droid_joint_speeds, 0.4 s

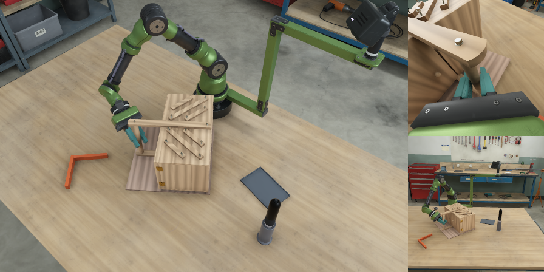R joints 24 37 -10 112 35 91 3, 377 -26 846, 19 83 -53, 97 -23 0, 22. Camera 813 622 1745, -50 -41 -76, -63 77 0

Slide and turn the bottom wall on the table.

[-0.11, 0.08, 0.04, -0.17, 0.02, -0.01, 0.11, 0.83]
